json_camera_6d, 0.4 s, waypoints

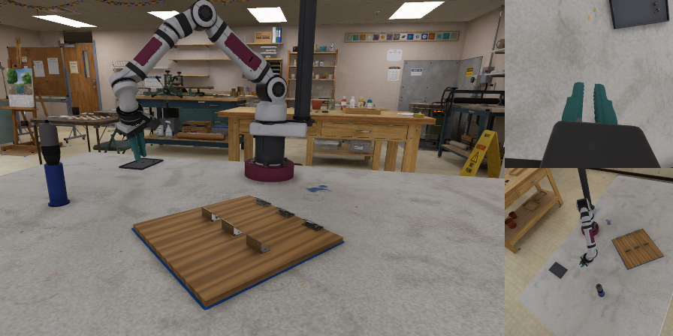R -349 -41 955, -9 70 70, 51 -58 64, 11. Camera 295, 2 -97 -26
{"arm": {"position": [-0.349, -0.041, 0.955], "rotation": [-0.856, -0.414, 0.310, 0.510, -0.577, 0.638], "gripper": 0.011}}

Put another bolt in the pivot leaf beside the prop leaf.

{"arm": {"position": [-0.378, -0.049, 1.008], "rotation": [-0.528, -0.500, 0.686, 0.849, -0.324, 0.417], "gripper": 0.011}}
